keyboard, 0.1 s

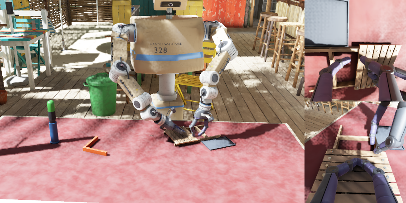R 166 793 1546, 76 58 30, 36 0 -93, 0, tips 0 -1 144, 0 5 146. L 238 789 1515, -19 98 0, -88 -17 -45, 22, tips 0 19 146, 0 -19 146. Base. Camera 828, 0 37 93, 100 0 0

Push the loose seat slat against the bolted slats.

L> f2
